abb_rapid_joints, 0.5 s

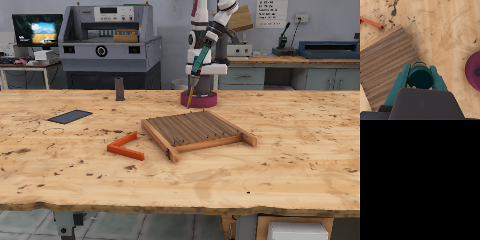R joints -22 -2 135 -50 67 123, 243 -17 203, 6 -45 -89, -98 14 -14, 35. Camera 1349 -32 384, -94 -4 -33, -4 100 -1
MoveAbsJ [-22.1,-1.7,135.3,-50.0,67.5,123.3], vmax, fine, tool0;
g_MoveTo 35.4;

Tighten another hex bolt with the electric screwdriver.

MoveAbsJ [-3.6,-1.6,129.6,-34.9,65.7,95.7], vmax, fine, tool0;
g_MoveTo 25.4;
